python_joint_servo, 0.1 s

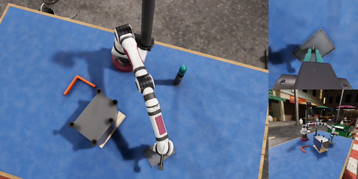R joints -35 70 45 -21 75 -168, 458 323 24, 1 0 -100, -4 100 0, 14. Camera 560 228 1307, -29 -10 -95, -29 96 -1
arm.servo_j([-0.614, 1.230, 0.793, -0.366, 1.308, -2.933])
arm.gripper.move(0.014)

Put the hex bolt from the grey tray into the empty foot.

arm.servo_j([-0.610, 1.263, 0.742, -0.375, 1.339, -2.929])
